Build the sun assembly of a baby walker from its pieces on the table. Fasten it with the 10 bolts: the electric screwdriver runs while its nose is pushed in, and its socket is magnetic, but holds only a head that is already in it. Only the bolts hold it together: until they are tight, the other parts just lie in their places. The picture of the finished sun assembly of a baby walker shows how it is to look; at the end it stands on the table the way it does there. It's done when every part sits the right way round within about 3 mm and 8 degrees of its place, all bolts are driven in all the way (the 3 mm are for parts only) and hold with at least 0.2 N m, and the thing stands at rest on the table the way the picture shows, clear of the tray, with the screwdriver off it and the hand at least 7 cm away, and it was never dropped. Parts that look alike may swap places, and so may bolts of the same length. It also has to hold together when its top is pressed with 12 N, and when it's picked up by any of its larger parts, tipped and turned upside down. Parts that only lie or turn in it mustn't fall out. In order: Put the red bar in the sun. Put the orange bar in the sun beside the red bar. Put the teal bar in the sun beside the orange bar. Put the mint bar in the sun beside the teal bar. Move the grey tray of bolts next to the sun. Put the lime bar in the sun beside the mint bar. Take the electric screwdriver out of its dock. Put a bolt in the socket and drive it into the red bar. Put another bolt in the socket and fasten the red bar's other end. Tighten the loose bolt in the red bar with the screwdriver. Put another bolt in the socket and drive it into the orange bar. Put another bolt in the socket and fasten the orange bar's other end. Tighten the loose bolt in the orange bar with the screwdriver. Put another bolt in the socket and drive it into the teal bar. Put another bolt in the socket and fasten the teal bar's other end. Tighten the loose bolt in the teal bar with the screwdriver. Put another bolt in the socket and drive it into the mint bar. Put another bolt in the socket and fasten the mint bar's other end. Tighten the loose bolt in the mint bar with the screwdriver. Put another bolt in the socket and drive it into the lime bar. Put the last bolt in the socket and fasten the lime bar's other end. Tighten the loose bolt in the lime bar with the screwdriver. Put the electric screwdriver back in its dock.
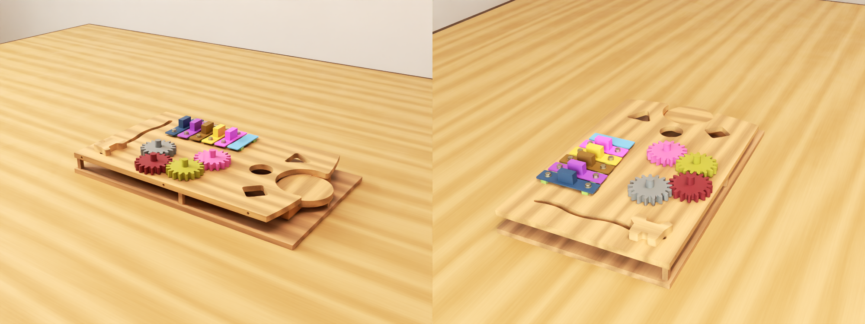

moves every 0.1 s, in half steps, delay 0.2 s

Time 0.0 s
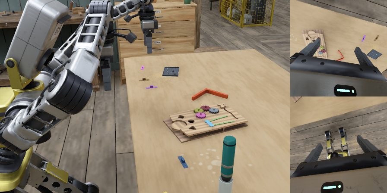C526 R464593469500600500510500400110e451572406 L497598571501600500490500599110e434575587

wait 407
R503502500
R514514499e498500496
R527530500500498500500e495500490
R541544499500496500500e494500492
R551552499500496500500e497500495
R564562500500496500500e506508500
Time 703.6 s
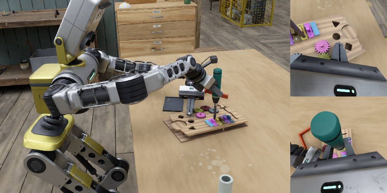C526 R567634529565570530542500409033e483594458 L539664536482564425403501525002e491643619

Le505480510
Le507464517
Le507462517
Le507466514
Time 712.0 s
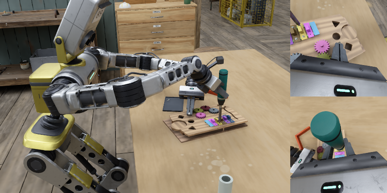C526 R570632519564570530542500409033e482595453 L539664536481564425403501525002e493632623

R500506500
R500504500
hold
R498502499
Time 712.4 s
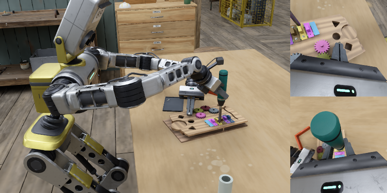C526 R570633520564570530542500409033e482596453 L539664536481564425403501525002e493632623

hold
hold
R500500500
hold
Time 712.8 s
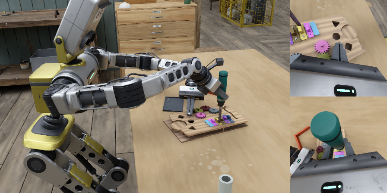C526 R570634519564570530542500409033e482596453 L539664536481564425403501525002e493632623

hold
hold
R500502500
R501502498
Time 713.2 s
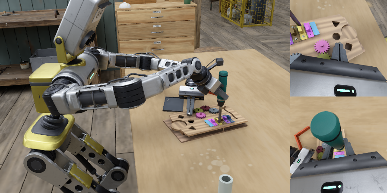C526 R570634519564570530542500409033e482596453 L539664536481564425403501525002e493632623

hold
R503504500
R502504501
hold
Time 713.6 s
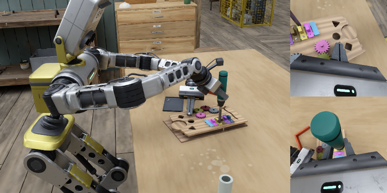C526 R570634519565570530542500409033e482596453 L539664536481564425403501525002e493632623

R500504500
R500508500
R501512498
R501512498
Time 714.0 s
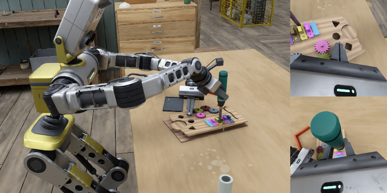C526 R570634519565570530542500409033e482596453 L539664536481564425403501525002e493632623

R501512498
hold
R500510500
hold
